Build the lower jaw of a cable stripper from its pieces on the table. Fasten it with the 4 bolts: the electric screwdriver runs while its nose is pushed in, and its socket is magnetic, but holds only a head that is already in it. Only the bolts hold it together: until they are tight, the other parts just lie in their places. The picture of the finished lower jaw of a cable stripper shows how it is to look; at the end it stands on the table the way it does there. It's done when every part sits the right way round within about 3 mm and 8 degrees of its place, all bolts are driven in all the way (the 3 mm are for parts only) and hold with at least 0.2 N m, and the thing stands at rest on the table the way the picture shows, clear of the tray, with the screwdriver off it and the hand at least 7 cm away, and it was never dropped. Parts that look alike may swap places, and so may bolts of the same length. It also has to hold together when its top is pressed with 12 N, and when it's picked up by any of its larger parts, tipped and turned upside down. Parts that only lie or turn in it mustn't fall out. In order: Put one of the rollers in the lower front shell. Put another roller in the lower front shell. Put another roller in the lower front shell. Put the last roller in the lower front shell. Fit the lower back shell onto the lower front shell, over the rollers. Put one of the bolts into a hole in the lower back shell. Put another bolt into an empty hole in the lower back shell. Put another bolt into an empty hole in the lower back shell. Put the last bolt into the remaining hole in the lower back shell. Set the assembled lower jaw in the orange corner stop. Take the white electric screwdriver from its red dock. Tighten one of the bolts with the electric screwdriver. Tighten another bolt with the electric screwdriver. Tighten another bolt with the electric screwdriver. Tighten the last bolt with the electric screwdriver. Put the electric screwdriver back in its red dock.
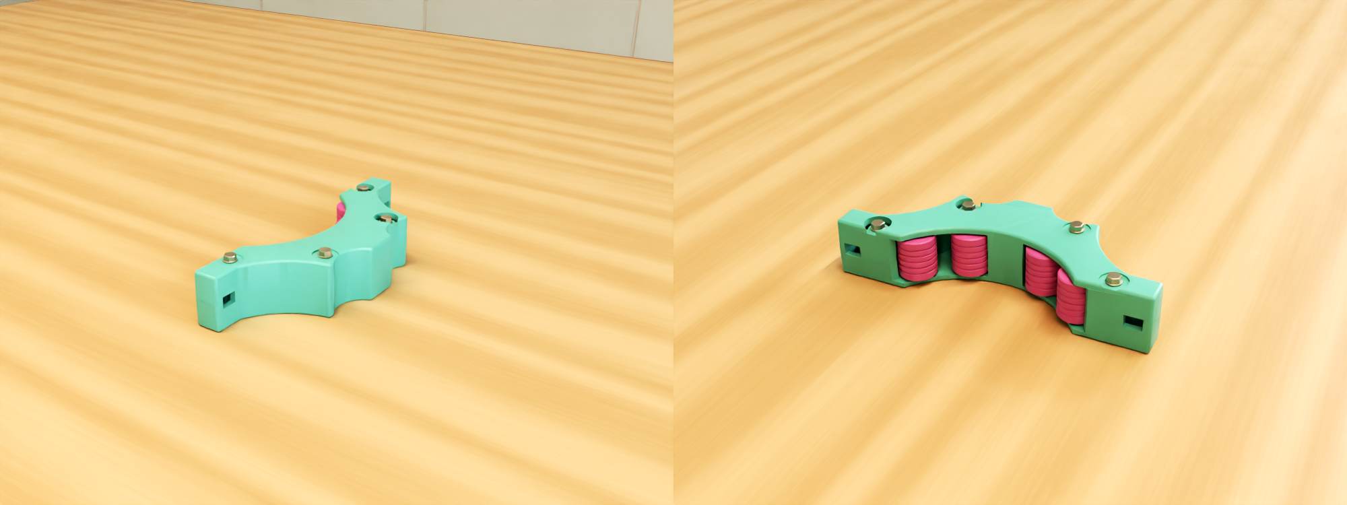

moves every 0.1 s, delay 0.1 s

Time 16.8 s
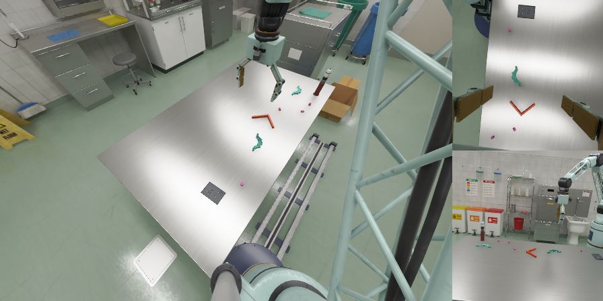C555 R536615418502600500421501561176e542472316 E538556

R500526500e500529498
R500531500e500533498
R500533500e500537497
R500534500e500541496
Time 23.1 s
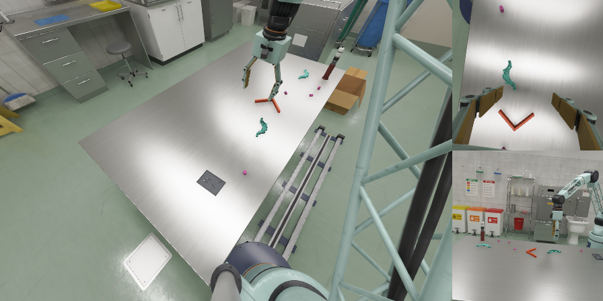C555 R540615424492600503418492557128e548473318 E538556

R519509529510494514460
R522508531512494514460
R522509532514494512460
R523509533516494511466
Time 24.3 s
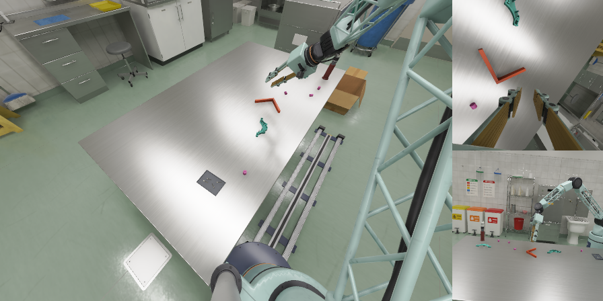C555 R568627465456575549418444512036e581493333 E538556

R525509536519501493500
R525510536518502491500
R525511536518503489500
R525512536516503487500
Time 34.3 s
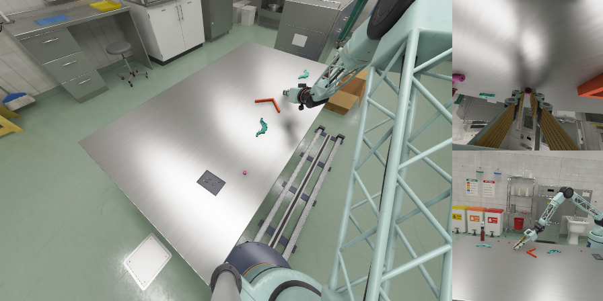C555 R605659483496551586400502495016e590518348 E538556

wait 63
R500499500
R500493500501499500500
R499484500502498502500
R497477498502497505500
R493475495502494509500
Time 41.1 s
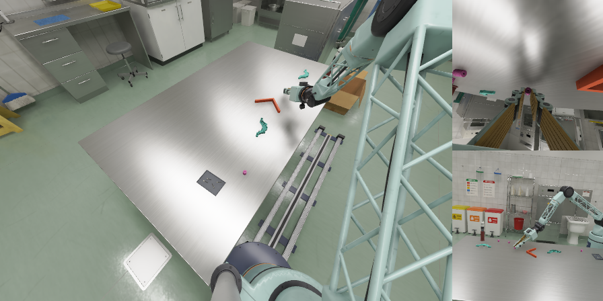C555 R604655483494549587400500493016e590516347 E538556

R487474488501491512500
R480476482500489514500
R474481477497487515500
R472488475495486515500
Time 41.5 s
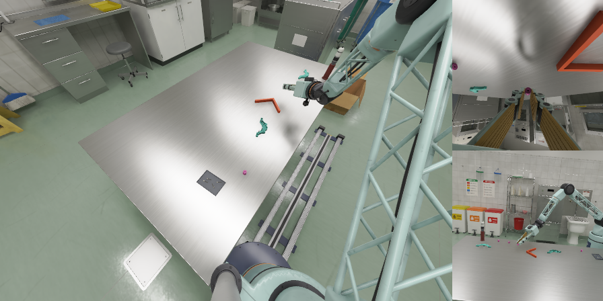C555 R598644477478546586403484483016e594510342 E538556

R472491474493486515500
R471494474491485514500
R472496475490485513500
R473497475489485511500
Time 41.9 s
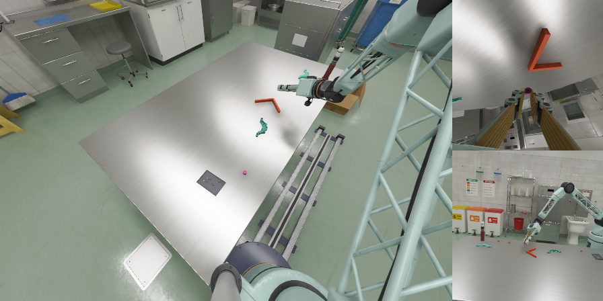C555 R586640467455548575412464470016e598506338 E538556

R473499475487485509500
R473499475486485507500
R473500476485486506500
R474501476485487504500
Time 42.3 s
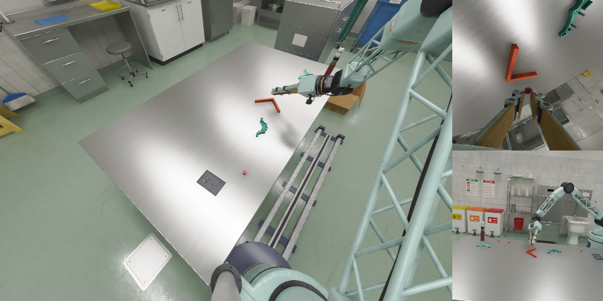C555 R576640457439553558422450464016e599506337 E538556

R475501477484487501500
R475501478484487499500
R476501478483488497500
R477502479483489495500
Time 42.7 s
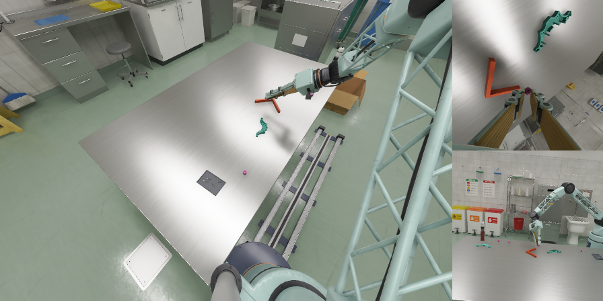C555 R564640446429564531429439464016e595507339 E538556

R477501480484490493500
R478501480484490492500
R479501481485491490500
R480503482485492489500
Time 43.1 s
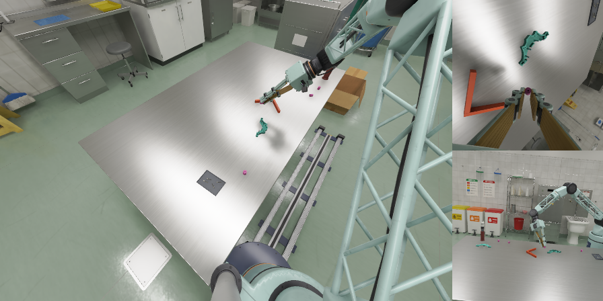C555 R554640437434575506428439469016e587507342 E538556

R480503482486493487500
R481504482486493487500
R481504482487494486500
R483506483487494485500
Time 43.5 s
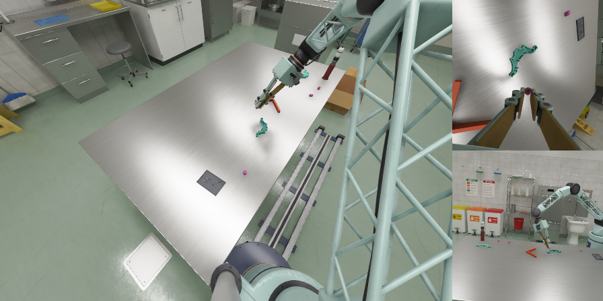C555 R547641430448584486420446473016e574507345 E538556

R483506484488494484500
R483507485489495483500
R483508485490496483500
R485509485491496482500
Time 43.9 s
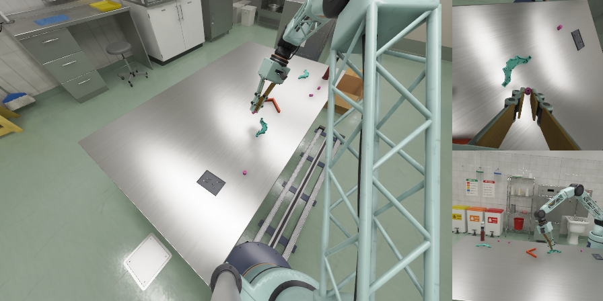C555 R540643424467590471412459475016e560509348 E538556

R486511486491496482500
R487512488492496482500
R490514492493497482500
R493515494495497483500
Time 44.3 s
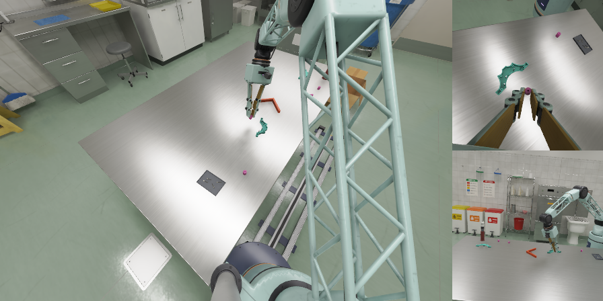C555 R534648418491591459406479475016e545513351 E538556

R496515496496498486500
R498513498497498489500
R499512500498499492500
R499509500499500495500
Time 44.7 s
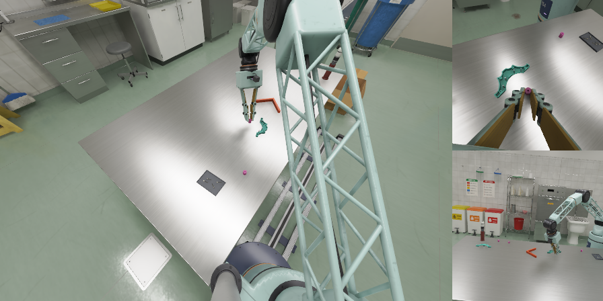C555 R533654416511588453404498473016e535520355 E538556

R500506499500500497500
hold
hold
hold
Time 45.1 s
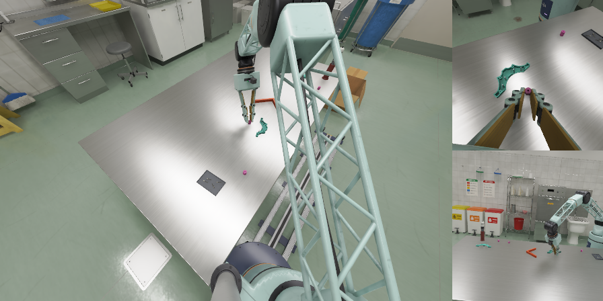C555 R532656416515587453404502473016e532523356 E538556

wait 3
R500501500
R500503500
R500504500
R500504500
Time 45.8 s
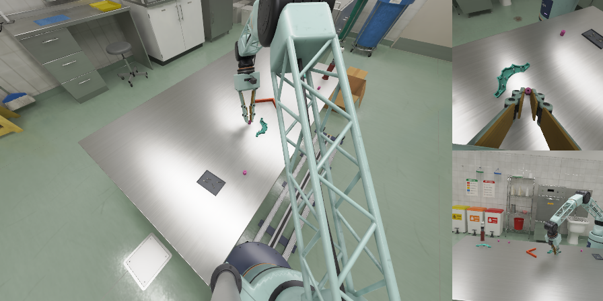C555 R532656416514587453404502473016e532523356 E538556

R500503500
R500503500
R500503500
R500503500
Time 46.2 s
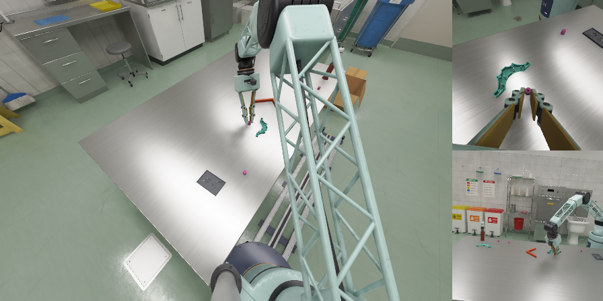C555 R532658416514587453404502473016e532524357 E538556

R500503500
R500504500
R500500500
hold
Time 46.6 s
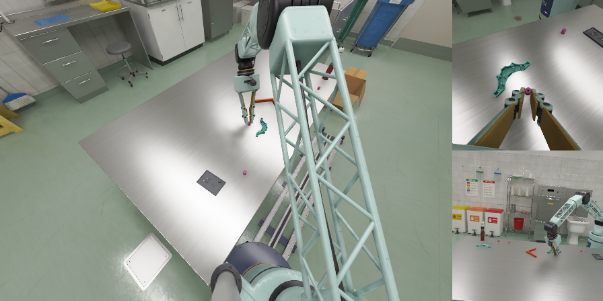C555 R532659416514587453404501473016e532524357 E538556

hold
hold
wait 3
R500500500500500500519
hold
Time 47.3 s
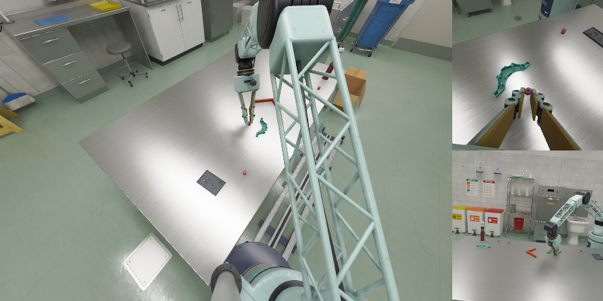C555 R532659416514587453404501473016e532524357 E538556

hold
hold
hold
hold
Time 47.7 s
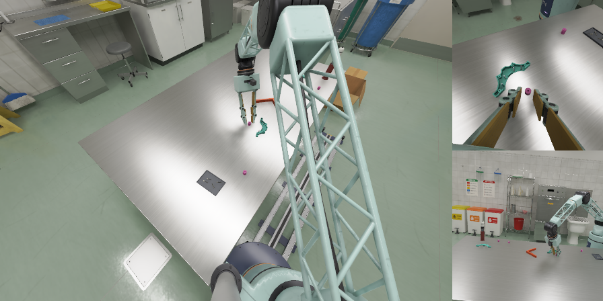C555 R532659416514587453404501473035e532524357 E538556

R500501500501500500500
R500500499504500501500
R500499498508500502500
R500498497511500503500
R501498496513500504500
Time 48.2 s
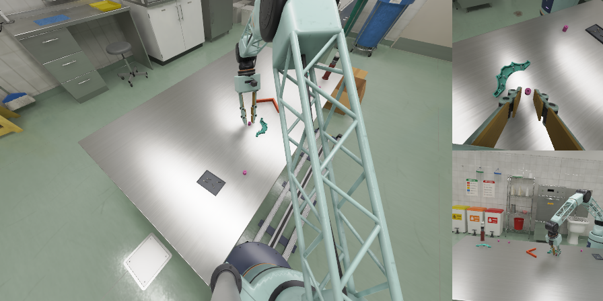C555 R533658416513590458404502473036e533518354 E538556

R501497496515500504500
R501497496516500504500
R501496495516500505500
R502496495515500504500
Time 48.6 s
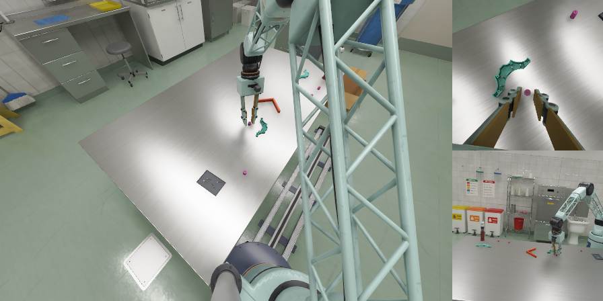C555 R533658414509597477404502473036e535502343 E538556

R502497496513500504500
R500499497511500503500
R501499497508500502500
R500499498505500502500
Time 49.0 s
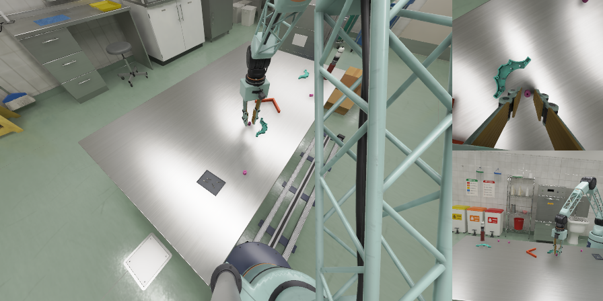C555 R533657412504600495404502473036e538489334 E538556

hold
hold
hold
R500500500500500500488
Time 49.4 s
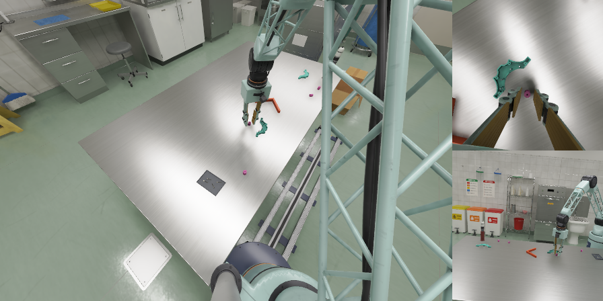C555 R533657412502600501404502473036e539486331 E538556

hold
hold
hold
hold
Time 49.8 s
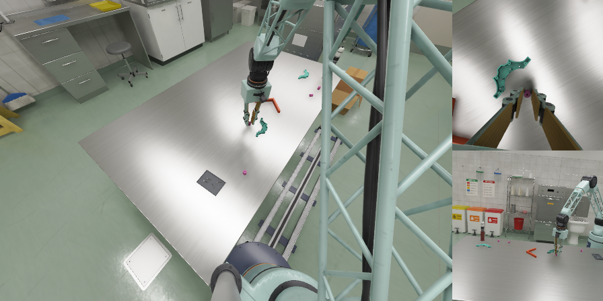C555 R533657412502600501404502473024e539486331 E538556

hold
R500500500500500500497
hold
R500500500500500500497
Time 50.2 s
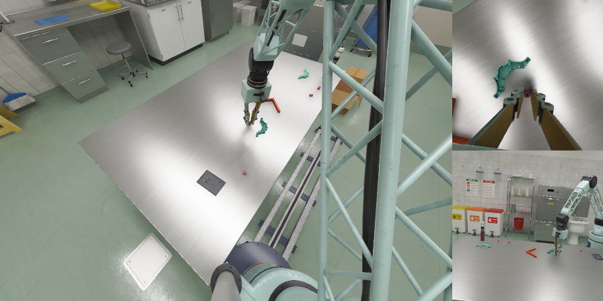C555 R533657412502600501404502473021e539486331 E538556

hold
R500500500500500500497
hold
hold
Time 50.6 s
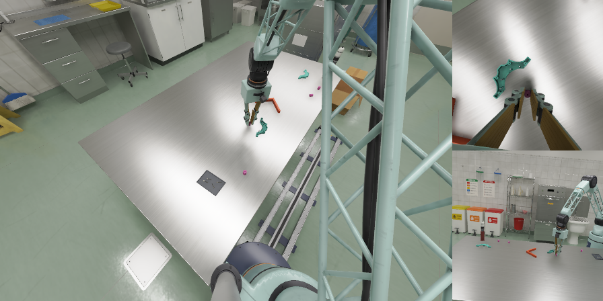C555 R533657412502600501404502473017e539486331 E538556

hold
R500500500500500500491
R500500500500500500491
R500500500500500500491
hold
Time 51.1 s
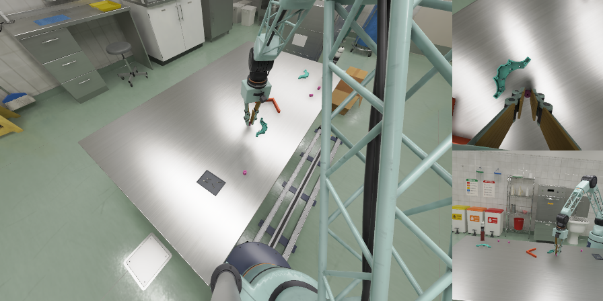C555 R533657412502600501404502473016e539486331 E538556

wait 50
R500497500
R500490500
R501482500
R503476500
R510473499
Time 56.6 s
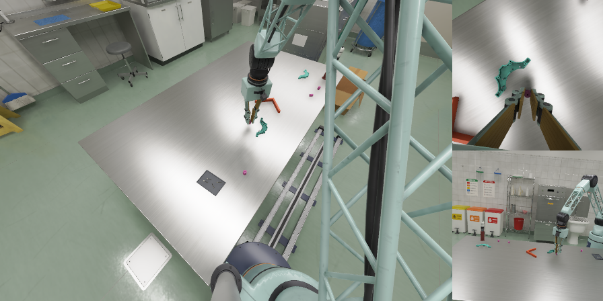C555 R534653412502600502404502473016e539484329 E538556

R522473497
R532479495
R538490494
R535502495
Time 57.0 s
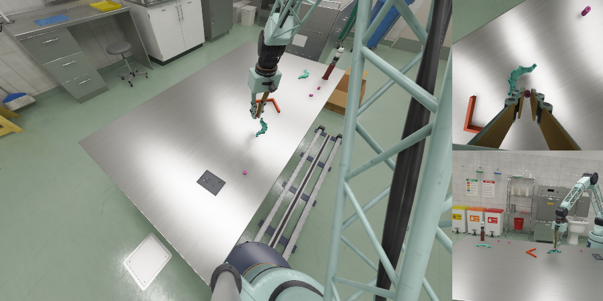C555 R542642411501600502404502473016e544478323 E538556

R525512497
R513518498
R505516499
R500510499
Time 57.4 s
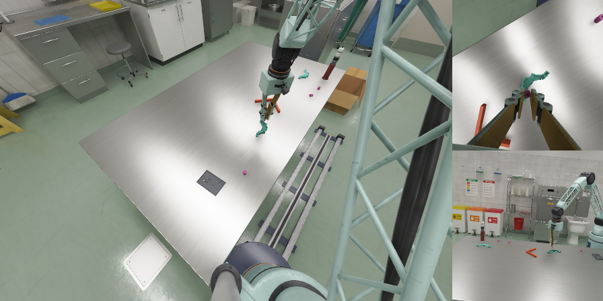C555 R553646409501600501404501474016e551479324 E538556

hold
R500501500
hold
hold
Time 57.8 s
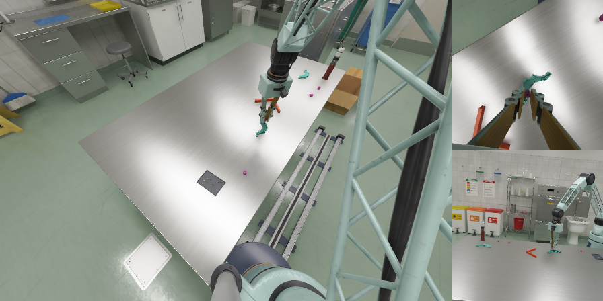C555 R553648409502600501404502473016e551480326 E538556

hold
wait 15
R500502500
R501504500500501500500
R501505500
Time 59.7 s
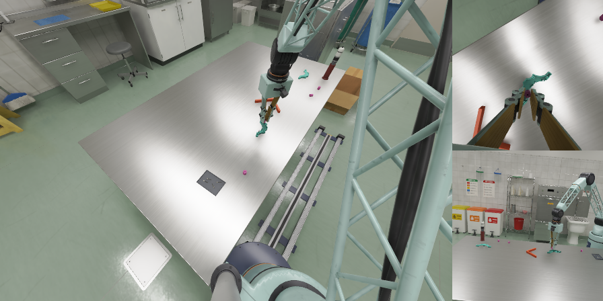C555 R553649409502600501404502473016e551480326 E538556

R500504500
R500503500
hold
hold
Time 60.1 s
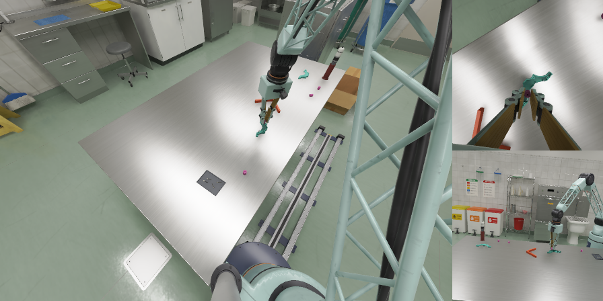C555 R554651409502600501403502474016e551481327 E538556

hold
R500500500
R500501500
hold
hold
hold
R500501500
hold
hold
hold
hold
hold
R500502500
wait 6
R500503500
hold
R500504500
hold
R500500500
hold
hold
hold
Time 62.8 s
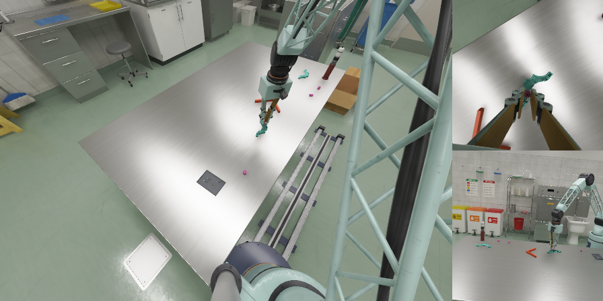C555 R554651409502600501403502474016e551481327 E538556

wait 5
R500499500
hold
hold
R499502500
R499503500
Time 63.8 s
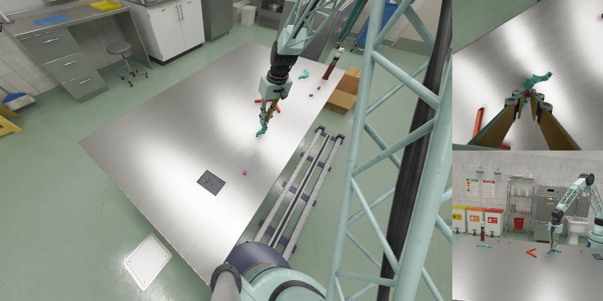C555 R554650409502600501403502474016e551481327 E538556

hold
hold
hold
hold
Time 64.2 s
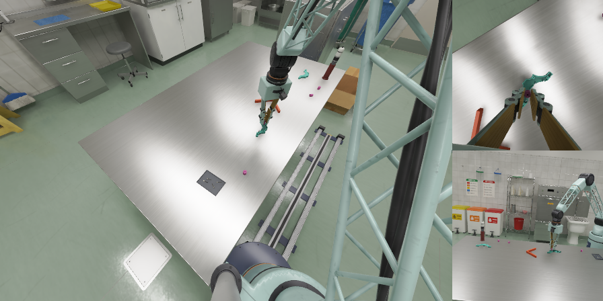C555 R553651409502600501403502474016e551482327 E538556

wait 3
R500501500
R500502500
R500504500
R500504500
R500504500
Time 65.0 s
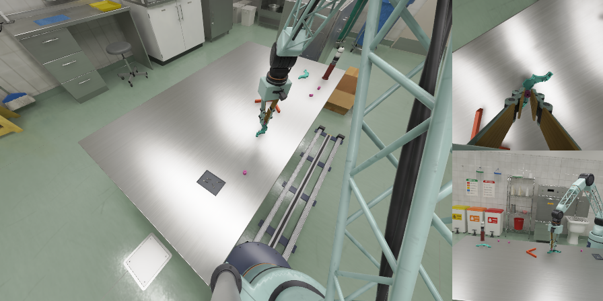C555 R553652409502600501403502474016e551482327 E538556

R500504500
R500504500
R500504500
R500504500
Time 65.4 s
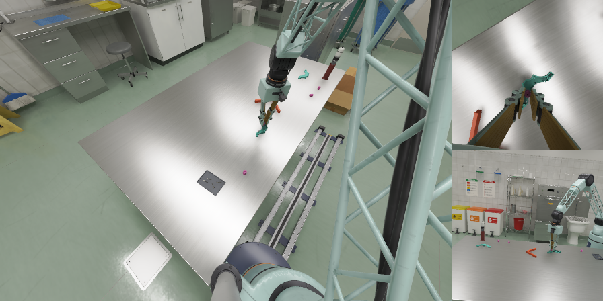C555 R553654409502600501403502474016e551483328 E538556

R500505500
R500505500
R500505500
hold
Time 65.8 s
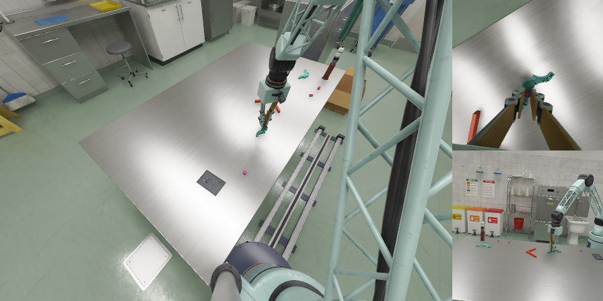C555 R553656409502600501403502474016e551484329 E538556

hold
R500501500
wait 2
R500501500500500500514
R500501500500500500510
hold
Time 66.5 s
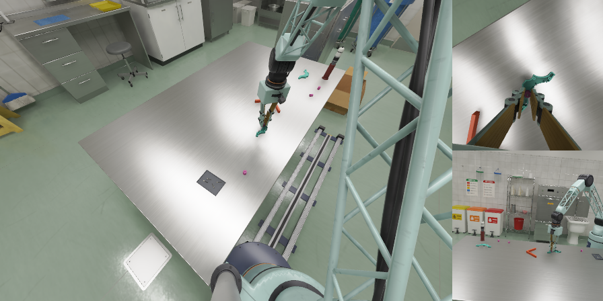C555 R554656409502600501403502474019e551484330 E538556

hold
hold
hold
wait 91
R500498500
